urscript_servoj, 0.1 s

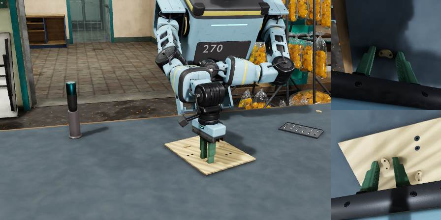R joints 92 15 -51 33 52 -87 84, 671 -280 20, -1 1 -100, -96 -28 1, 26. L joints 82 -10 -91 93 57 -97 5, 295 -139 12, 0 0 -100, 99 -11 0, 40. Torso joints 411. Base. Camera 1589 -647 513, -92 23 -32, 24 97 0
servoj([1.6069, 0.2614, -0.8821, 0.5689, 0.8991, -1.5118, 1.4733]) # right
rq_move(194) # right
servoj([1.4345, -0.1670, -1.5859, 1.6308, 0.9883, -1.6859, 0.0821]) # left
rq_move(163) # left
set_torso([0.411])
set_base([0.000, 0.000, 0.0000])

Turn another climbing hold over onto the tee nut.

servoj([1.6083, 0.2585, -0.8823, 0.5607, 0.8993, -1.5085, 1.4695]) # right
servoj([1.4335, -0.1667, -1.5871, 1.6296, 0.9871, -1.6845, 0.0817]) # left
rq_move(175) # left
set_base([0.000, 0.000, -0.0001])
